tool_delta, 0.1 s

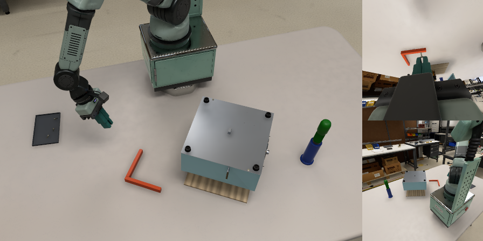R -247 933 725, 40 91 -11, 27 0 96, 5. Camera 1085, 0 78 62, 100 0 0

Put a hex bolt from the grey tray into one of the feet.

R441494506491483485496
